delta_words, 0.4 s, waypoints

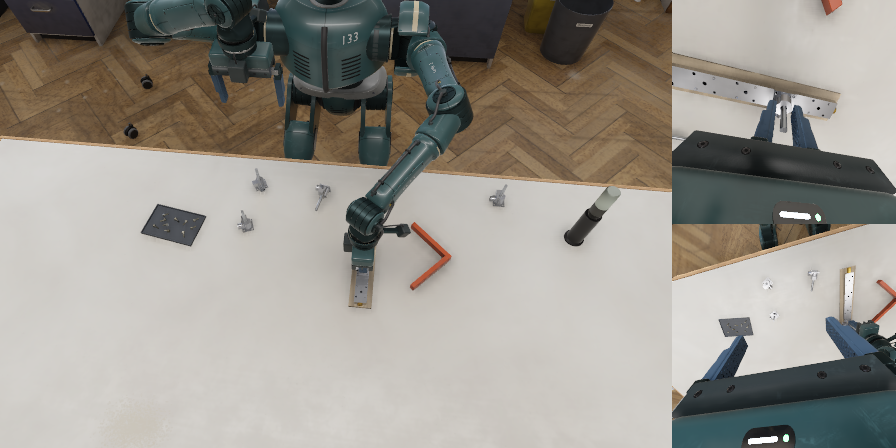R -193 658 705, 0 100 1, 99 0 -12, 110. L 36 975 480, 1 100 0, -11 0 -99, 22. Base. Camera 1035, -3 86 52, 100 3 0

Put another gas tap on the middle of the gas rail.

R up 3 L up 91
